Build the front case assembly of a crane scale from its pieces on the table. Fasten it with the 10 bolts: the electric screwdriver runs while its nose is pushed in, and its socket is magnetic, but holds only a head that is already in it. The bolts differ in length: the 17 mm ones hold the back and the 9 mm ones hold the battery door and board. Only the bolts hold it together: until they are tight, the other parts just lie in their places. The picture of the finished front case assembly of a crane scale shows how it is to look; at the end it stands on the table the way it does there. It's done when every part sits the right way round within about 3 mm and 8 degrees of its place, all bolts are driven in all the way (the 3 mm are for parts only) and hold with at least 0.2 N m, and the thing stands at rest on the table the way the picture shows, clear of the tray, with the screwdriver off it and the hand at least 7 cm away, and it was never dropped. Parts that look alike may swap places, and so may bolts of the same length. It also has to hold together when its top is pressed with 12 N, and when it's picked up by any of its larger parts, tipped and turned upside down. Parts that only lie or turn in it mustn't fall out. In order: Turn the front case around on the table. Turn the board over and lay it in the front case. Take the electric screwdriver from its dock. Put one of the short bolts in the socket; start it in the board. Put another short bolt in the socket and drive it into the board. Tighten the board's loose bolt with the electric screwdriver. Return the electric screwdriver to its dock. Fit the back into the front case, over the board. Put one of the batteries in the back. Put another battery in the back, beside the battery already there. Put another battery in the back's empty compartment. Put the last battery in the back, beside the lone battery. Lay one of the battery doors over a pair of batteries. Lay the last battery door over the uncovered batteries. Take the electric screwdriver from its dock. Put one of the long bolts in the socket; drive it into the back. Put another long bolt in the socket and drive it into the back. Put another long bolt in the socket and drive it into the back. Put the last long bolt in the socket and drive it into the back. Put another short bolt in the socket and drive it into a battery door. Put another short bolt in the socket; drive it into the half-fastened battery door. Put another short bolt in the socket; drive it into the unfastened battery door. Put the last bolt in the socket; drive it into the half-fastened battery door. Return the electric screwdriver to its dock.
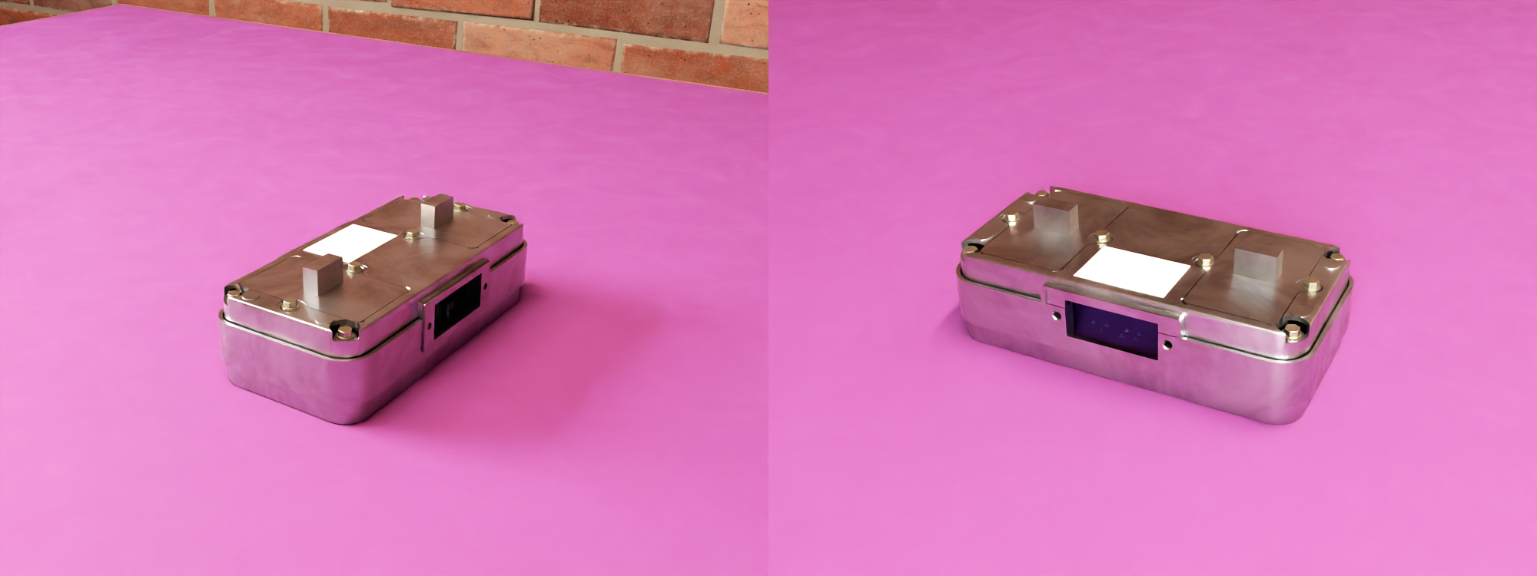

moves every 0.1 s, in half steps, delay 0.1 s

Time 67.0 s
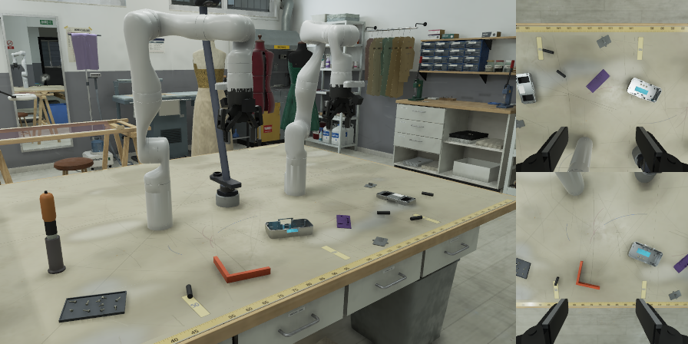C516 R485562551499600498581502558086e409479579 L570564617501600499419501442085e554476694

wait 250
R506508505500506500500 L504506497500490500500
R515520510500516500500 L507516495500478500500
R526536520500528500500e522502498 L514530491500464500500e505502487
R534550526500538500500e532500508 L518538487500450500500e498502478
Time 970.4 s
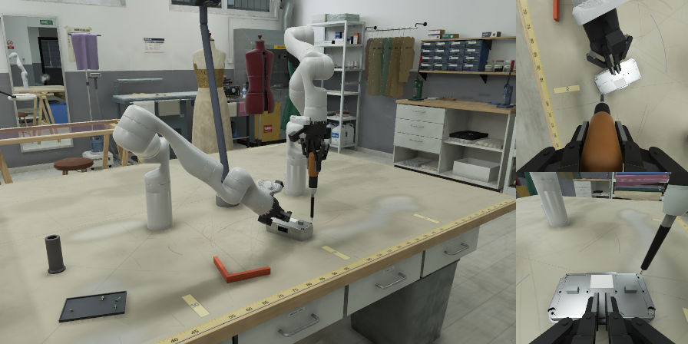C516 R520636581548558566580501440008e419546506 L543590582500600498453501588036e535485657

hold
hold
hold
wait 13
L500498500499500502500
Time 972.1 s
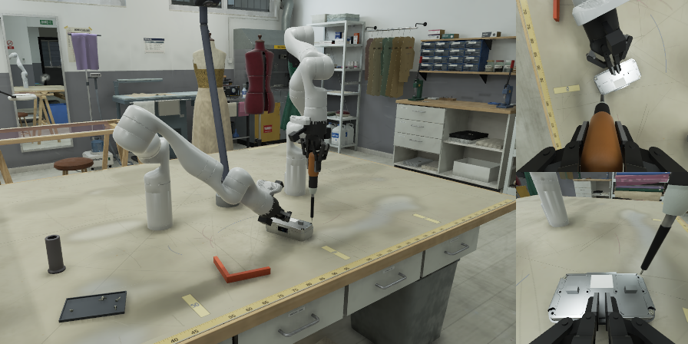C516 R520636581548558566580501440008e419546506 L543590582500600498453501588036e535485657

L502498501
L502502501
L499510502
L499510502502500501500
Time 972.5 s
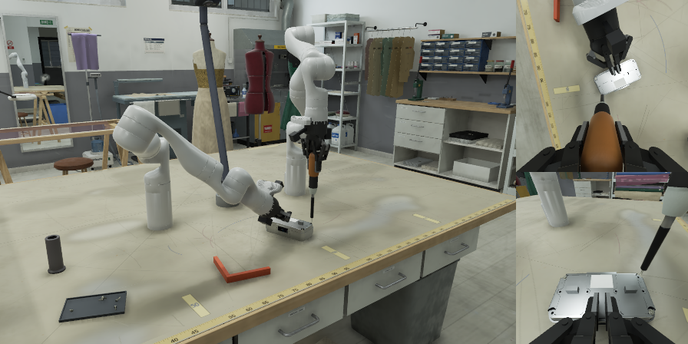C516 R519636581548558566580501440008e419546506 L543591582499600498453502588036e536485657

L500504500
L501498498
hold
hold
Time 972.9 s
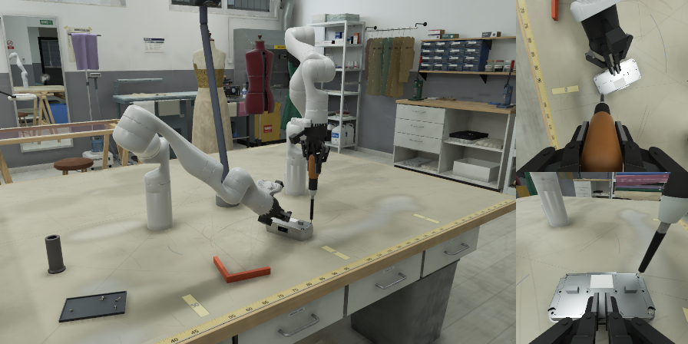C516 R520636581548558566580501440008e419546506 L543592582499600499453501588036e536485656

hold
hold
hold
hold
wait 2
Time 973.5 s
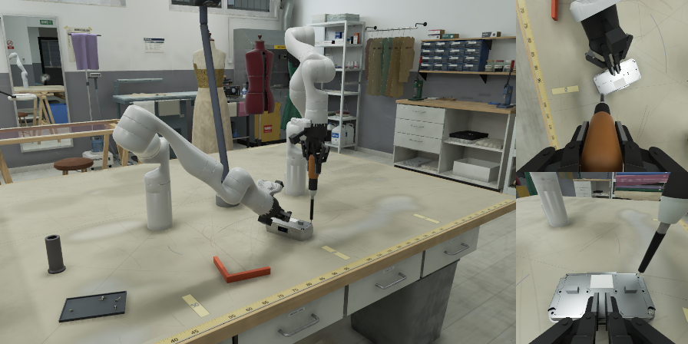C516 R520636581548558566580501440008e419546506 L543592582499600499453501588036e536485656

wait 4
L498498499
L496500498501500498500
L498502499
L500504500
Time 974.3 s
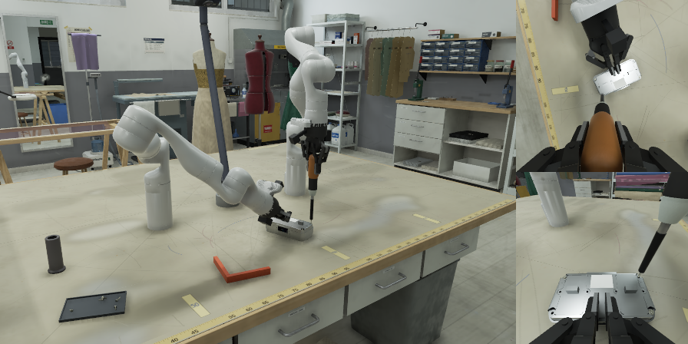C516 R520636581548558566580501440008e419546506 L543593582499600499453501588036e535485656

L500504500
L500502500
hold
hold
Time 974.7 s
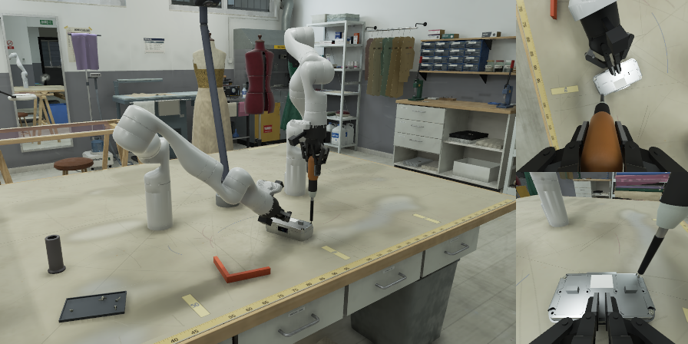C516 R520636581548558566580501440008e419546506 L543594582499600499453501588036e535485656

hold
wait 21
R500502500 L500502500
R500504500 L500504500
R500508500 L500508500
